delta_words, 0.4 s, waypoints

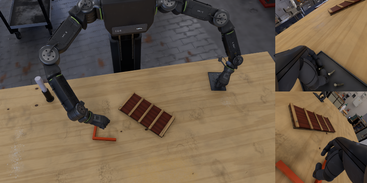R -188 1123 520, 0 100 0, 100 0 6, 12, tips 14 22 90, 14 56 92, 5 36 62, -8 34 55, -18 33 50. L 523 1198 846, -27 96 8, 31 0 95, 4, tips 15 -27 91, 15 -52 92, 5 -36 62, -8 -34 55, -18 -33 50. Base. Camera 1200, 1 84 55, 100 -1 0

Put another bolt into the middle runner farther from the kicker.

R right 0 tipaway 0t500500500i501501500m500500500l500500500 L left 1 down 3 tipaway 0 close 2t499498499i500503499m500500500r500500499l500500500 B500500500
